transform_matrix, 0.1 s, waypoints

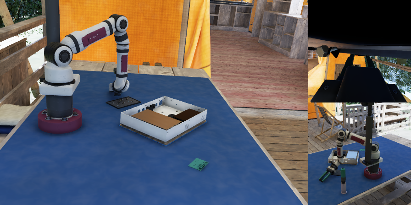R 184 434 14, -20 89 -42, -98 -22 0, 31. Camera 283 -1167 557, 7 93 -35, 100 -5 8
matrix: 0.091 -0.976 -0.199 0.184 -0.408 -0.219 0.886 0.434 -0.908 0.001 -0.418 0.014; gripper: 0.031

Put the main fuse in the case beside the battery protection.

matrix: 0.091 -0.976 -0.199 0.184 -0.409 -0.219 0.886 0.433 -0.908 0.001 -0.419 0.014; gripper: 0.028
